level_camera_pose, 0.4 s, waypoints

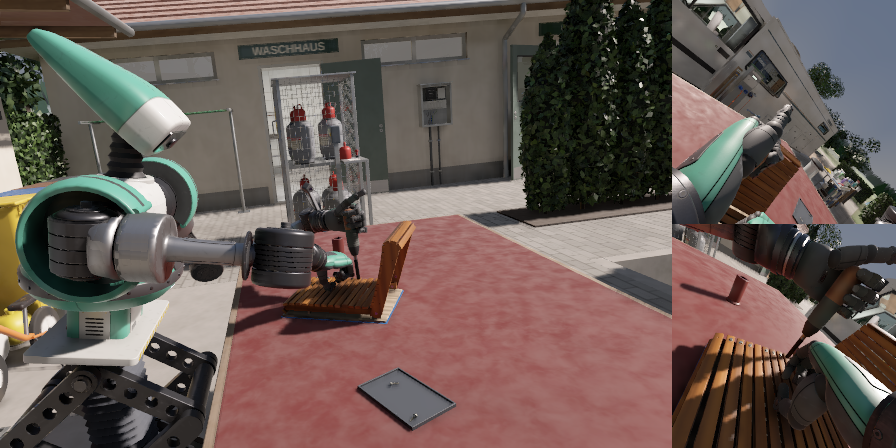R -36 435 1157, 14 95 29, 63 -31 71, 0, tips 18 36 106, 19 58 108, 6 44 74, -10 40 66, -21 39 59. L 21 254 1153, 13 -2 -99, -98 18 -13, 0, tips 65 -95 79, 22 -33 68, 5 -39 74, -11 -35 73, -28 -42 74. Base. Camera 481, -2 22 97, 100 9 0
R491609539514595529563469571000t500500500i500500500m500500500r500500500l500500500 L505564538513498401402518487000t500500500i500500500m500500500r500500500l500500500 B500500500

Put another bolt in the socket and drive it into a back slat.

Rt500501500i500499500r500500499 L505564538512497401402517487000t500499500i499498495m500499496r500499496l500500498
